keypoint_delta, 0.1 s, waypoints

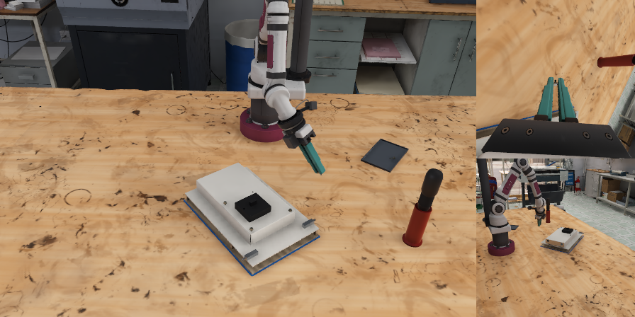R 221 731 942, 51 84 -19, 47 -46 -75, 8. Camera 815, 0 60 80, 100 0 0

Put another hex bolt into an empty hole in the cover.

R465478469447519496453529508
